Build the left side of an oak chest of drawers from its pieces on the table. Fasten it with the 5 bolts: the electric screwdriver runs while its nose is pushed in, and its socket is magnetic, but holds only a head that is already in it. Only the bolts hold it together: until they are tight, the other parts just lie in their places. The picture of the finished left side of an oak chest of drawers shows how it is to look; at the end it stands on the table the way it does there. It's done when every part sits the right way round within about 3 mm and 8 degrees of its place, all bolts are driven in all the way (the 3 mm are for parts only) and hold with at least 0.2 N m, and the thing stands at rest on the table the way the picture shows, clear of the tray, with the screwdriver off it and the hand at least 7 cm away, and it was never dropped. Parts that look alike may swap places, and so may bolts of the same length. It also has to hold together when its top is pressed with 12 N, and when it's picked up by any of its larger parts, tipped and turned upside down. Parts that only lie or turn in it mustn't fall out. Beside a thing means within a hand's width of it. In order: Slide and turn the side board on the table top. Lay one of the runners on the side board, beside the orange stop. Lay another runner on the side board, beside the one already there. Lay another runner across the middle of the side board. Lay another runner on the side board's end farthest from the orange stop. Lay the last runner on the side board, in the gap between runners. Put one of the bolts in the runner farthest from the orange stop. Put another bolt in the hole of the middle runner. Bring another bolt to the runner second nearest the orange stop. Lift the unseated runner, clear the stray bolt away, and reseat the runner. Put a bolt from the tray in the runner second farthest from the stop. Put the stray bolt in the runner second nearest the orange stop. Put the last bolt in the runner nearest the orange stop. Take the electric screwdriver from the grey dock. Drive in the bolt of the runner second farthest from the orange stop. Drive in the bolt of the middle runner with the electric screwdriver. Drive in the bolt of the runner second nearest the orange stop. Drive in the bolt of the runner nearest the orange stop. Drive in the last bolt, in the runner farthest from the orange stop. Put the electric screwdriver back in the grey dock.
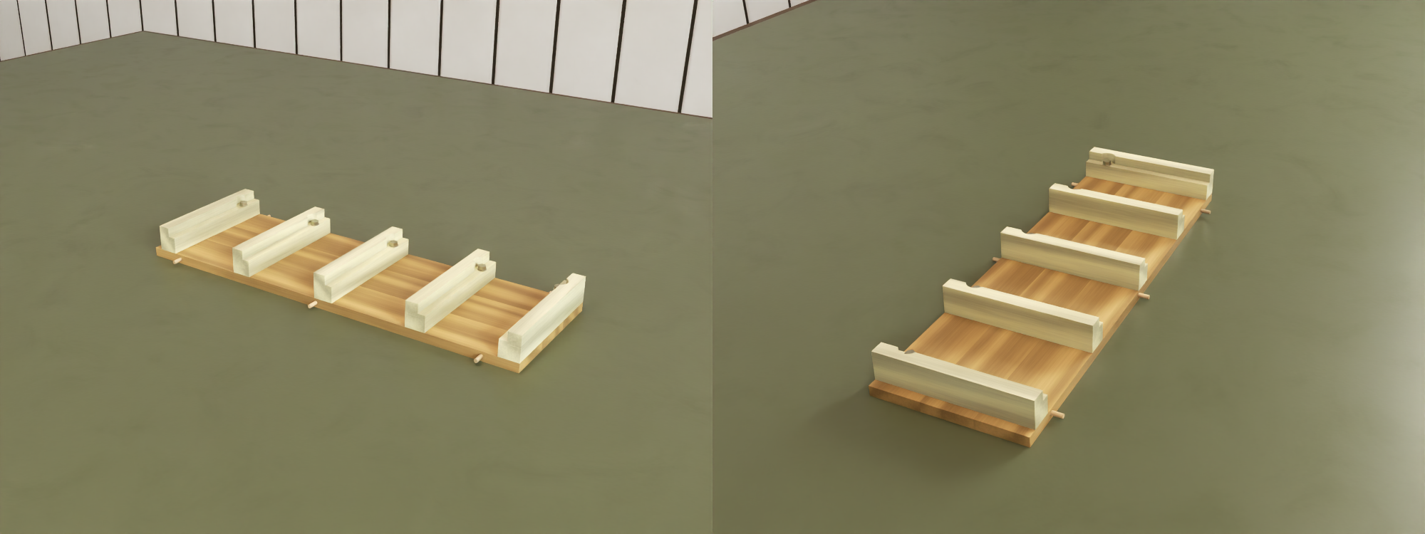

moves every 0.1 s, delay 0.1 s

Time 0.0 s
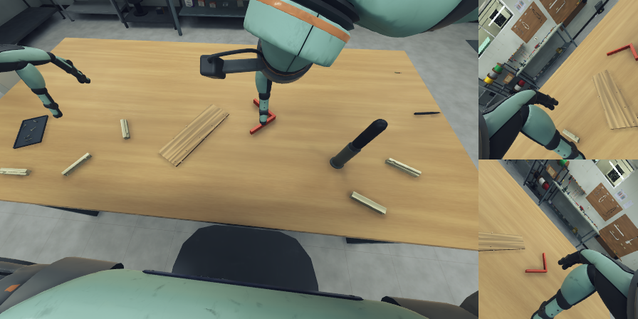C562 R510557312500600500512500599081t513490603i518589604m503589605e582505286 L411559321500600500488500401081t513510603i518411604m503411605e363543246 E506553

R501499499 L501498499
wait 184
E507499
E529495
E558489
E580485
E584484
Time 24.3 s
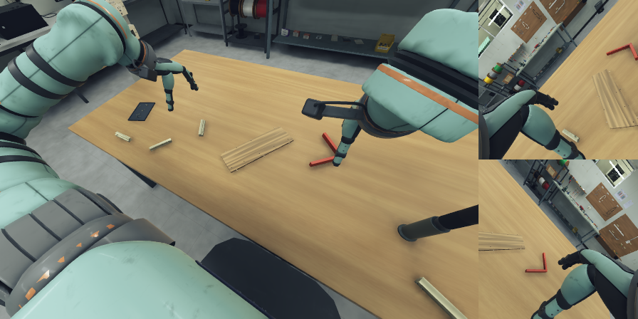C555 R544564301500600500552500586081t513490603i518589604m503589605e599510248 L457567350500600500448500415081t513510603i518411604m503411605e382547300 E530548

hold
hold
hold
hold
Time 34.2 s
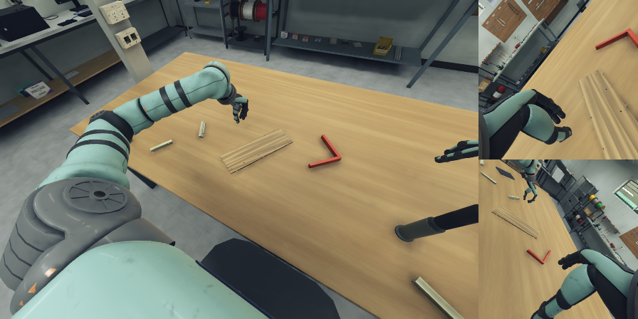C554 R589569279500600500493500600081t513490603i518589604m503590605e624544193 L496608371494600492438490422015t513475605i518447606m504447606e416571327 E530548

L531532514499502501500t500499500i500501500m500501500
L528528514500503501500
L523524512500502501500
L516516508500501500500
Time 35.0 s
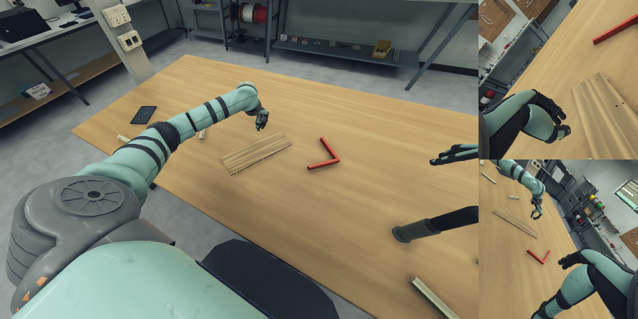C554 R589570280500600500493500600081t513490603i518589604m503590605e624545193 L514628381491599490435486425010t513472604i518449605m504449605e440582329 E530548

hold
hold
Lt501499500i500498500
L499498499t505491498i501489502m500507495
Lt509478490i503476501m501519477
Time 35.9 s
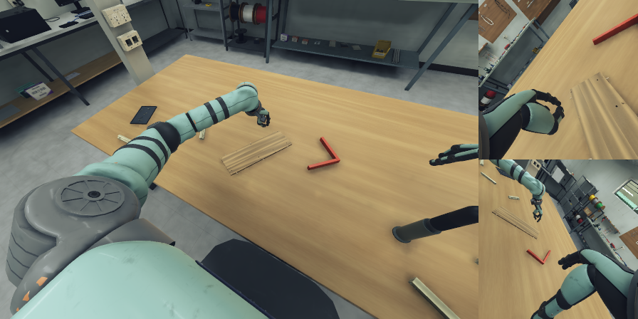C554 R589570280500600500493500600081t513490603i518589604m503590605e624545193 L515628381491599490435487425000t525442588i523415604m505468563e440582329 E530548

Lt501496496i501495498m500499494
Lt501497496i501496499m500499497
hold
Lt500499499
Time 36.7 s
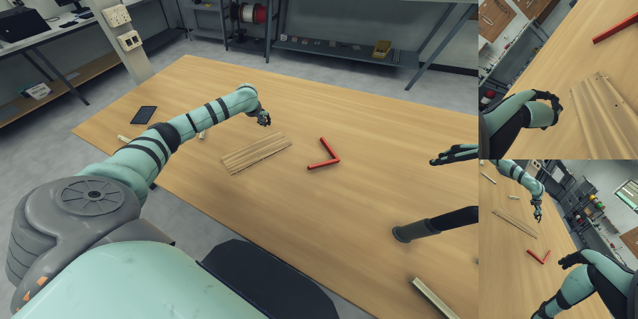C554 R589570280500600500493500600081t513490603i518589604m503590605e624545193 L514629381491599490435487425000t527435580i524407602m505466554e440582329 E530548

L500518501
L500519500
L500517499
L499513499
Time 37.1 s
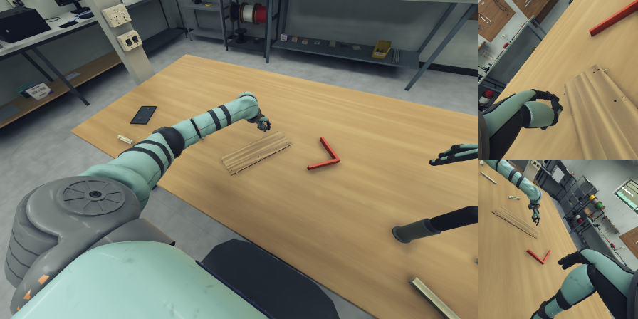C554 R589570280500600500493500600081t513490603i518589604m503590605e624545193 L515638382491599490435487425000t527435580i524407602m505466554e442585328 E530548

L499508499
L499504499
L500501499
hold
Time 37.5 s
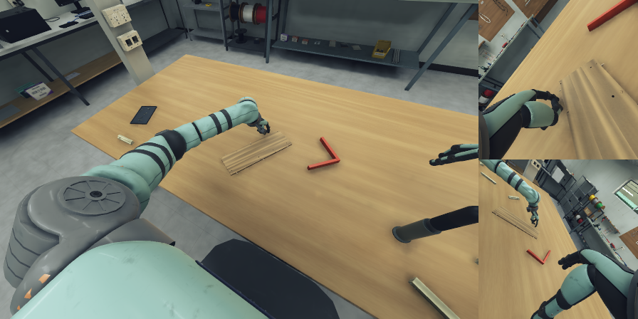C554 R589570280500600500493500600081t513490603i518589604m503590605e624545193 L515642382491599490435487425000t527435580i524407602m505466554e443587327 E530548

hold
L499498499
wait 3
L499500499
hold
L500500499
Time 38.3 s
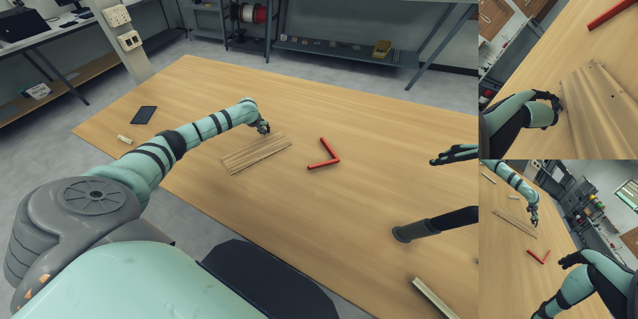C554 R589570280500600500493500600081t513490603i518589604m503590605e624545193 L515642381491599490435487425000t527435580i524407602m505466554e443588326 E530548

L500500499
hold
hold
L499500499
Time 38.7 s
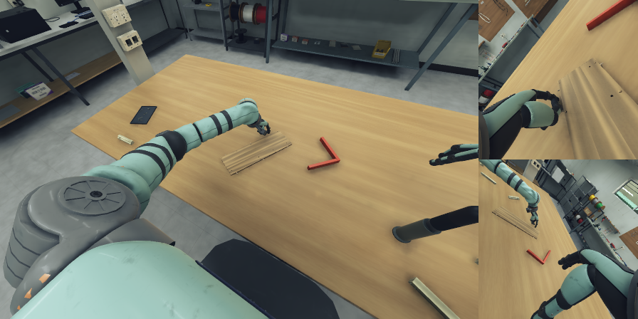C554 R589570280500600500493500600081t513490603i518589604m503590605e624545193 L515643381491599490435487425000t527435580i524407602m505466554e443588326 E530548

hold
Li500499499
hold
L499499500
Li500501500
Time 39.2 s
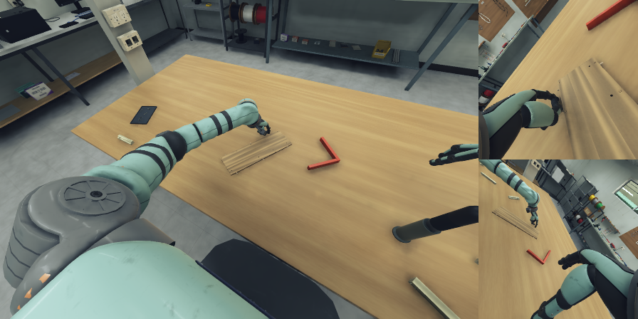C554 R589570280500600500493500600081t513490603i518589604m503590605e624545193 L515643381491599490435487425000t527435580i525407602m505466554e443588326 E530548

hold
Li499501501e504505498
Li499501501
hold
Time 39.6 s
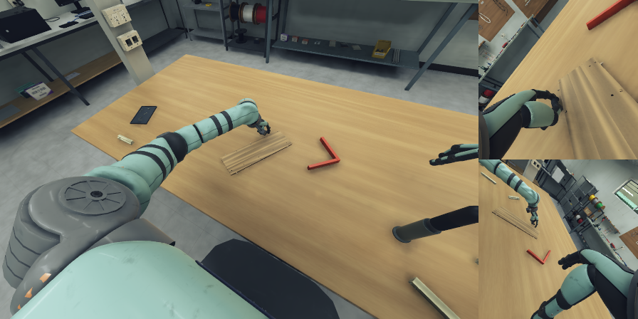C554 R589570280500600500493500600081t513490603i518589604m503590605e624545193 L515643382491599490435487425000t527435580i524407602m505466554e443589326 E530548

hold
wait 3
L499498498
L500498496499500501500
L502499494i500501500
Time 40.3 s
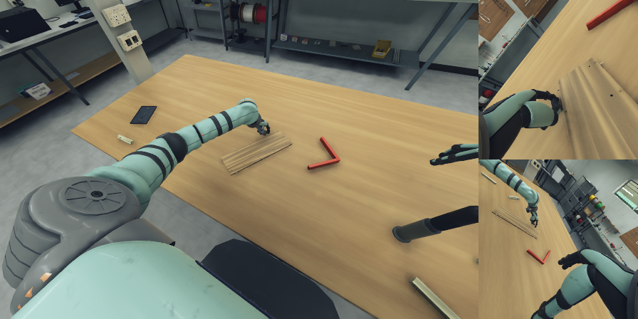C554 R589570280500600500493500600081t513490603i518589604m503590605e624545193 L515643381491599490435487425000t527435580i524407602m505466554e443589326 E530548

L505499492
L506499491
L506499490
L506499490
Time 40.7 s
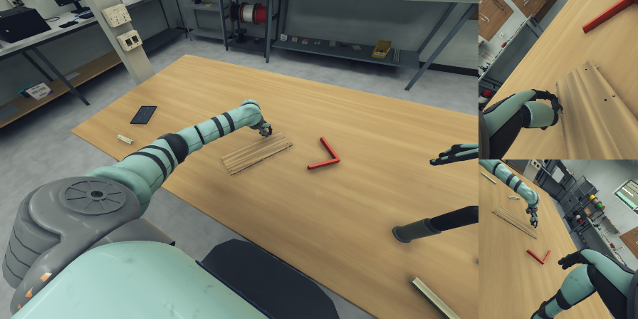C554 R589570280500600500493500600081t513490603i518589604m503590605e624545194 L517643378491599489435486425000t527435580i524408602m505466554e444590325 E530548

L507499490i501500500
L507498490
L506498490
L505499491
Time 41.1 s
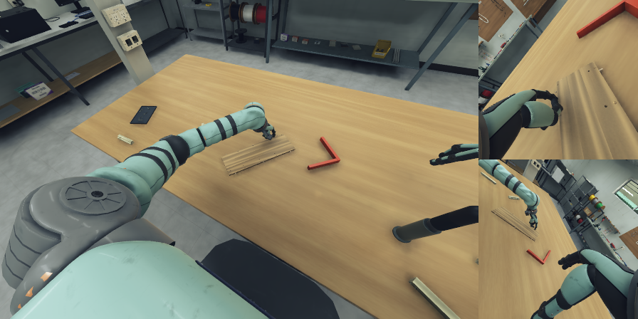C554 R589570280500600500493500600081t513490603i518589604m503590605e624545193 L520643374491599489435486425000t527435580i524407602m505466554e444591325 E530548

L506499491
L506499490
L505499490
L504498490
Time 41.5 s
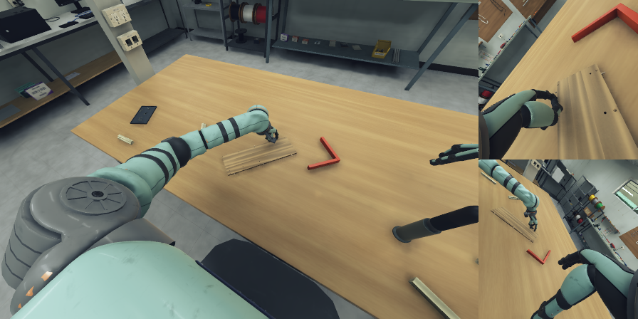C554 R589570280500600500493500600081t513490603i518589604m503590605e624545194 L523643370491599489435486425000t527435580i524407602m505466554e445592324 E530548

L504498490
L504499489
L504499489
L503499489
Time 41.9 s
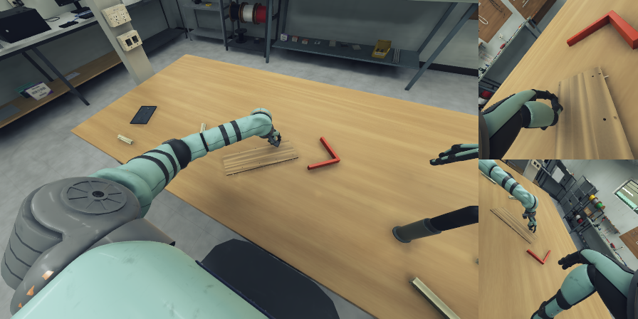C554 R589570280500600500493500600081t513490603i518589604m503590605e624545193 L525643365491599490435486425000t527435580i524407602m505466554e446593323 E530548

L503499488
L504499489
L504499489
L503499489
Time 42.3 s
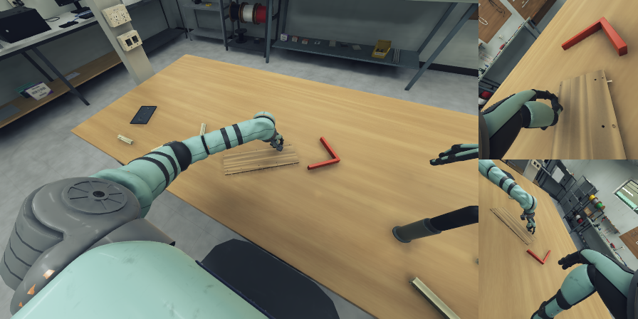C554 R589570280500600500493500600081t513490603i518589604m503590605e624545193 L527643360491599490435486425000t527435580i524407602m505466554e446595322 E530548

L503499488
L502499488
L502499488
L501499488
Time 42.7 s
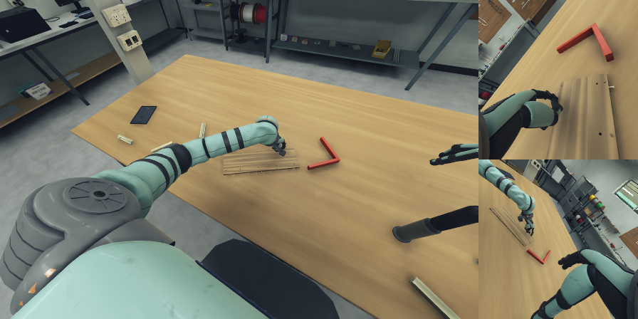C554 R589570280500600500493500600081t513490603i518589604m503590605e624545194 L528643356491599489435486425000t527435580i524407602m505466554e446596321 E530548

L501498487
L501499488
L501499489
L501499489
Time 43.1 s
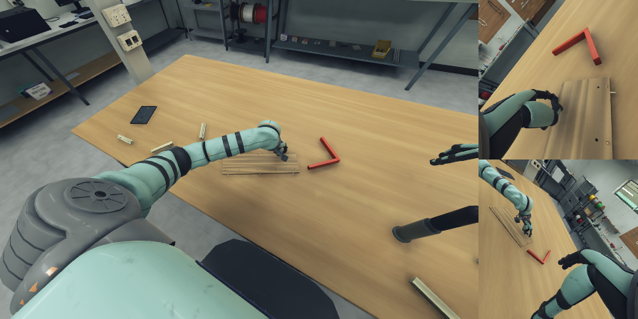C554 R589570280500600500493500600081t513490603i518589604m503590605e624545194 L529643350491599490435486425000t527435580i524407602m505466554e445597320 E530548

L501499490
L500498492
L500495497
L501491501
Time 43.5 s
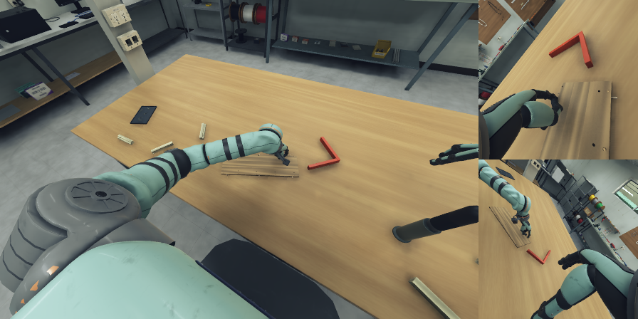C554 R589570280500600500493500600081t513490603i518589604m503590605e624545194 L529642347491599489435486425000t527435580i524407602m505466554e445598319 E530548

L501482503
L500474502
L499471501
L499471500
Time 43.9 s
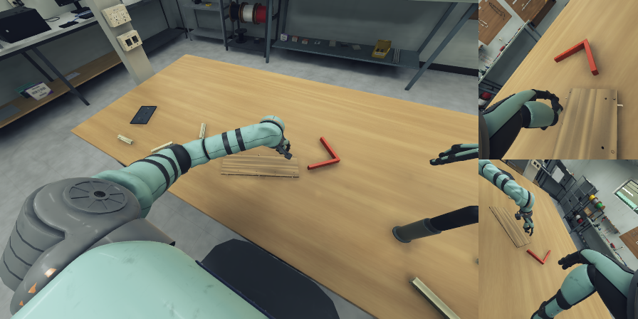C554 R589570280500600500493500600081t513490603i518589604m503590605e624545193 L530633348491599489435486425000t527435580i524408602m505466554e446595322 E530548

L500476500
L500483500
L499491500
L499496500
